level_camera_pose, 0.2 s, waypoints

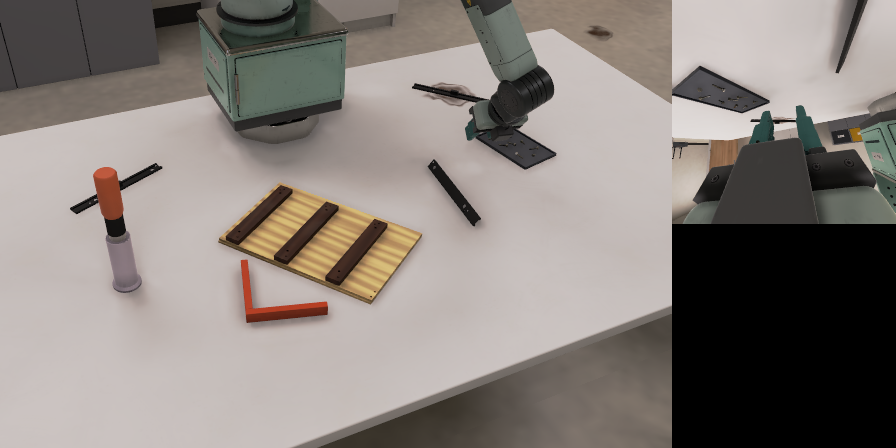R 311 802 1308, -15 76 63, -97 0 -23, 34. Camera 884, 1 63 78, 100 -2 0
R578701577485576563403500477034

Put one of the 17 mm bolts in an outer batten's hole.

R590703591520566572403501526034
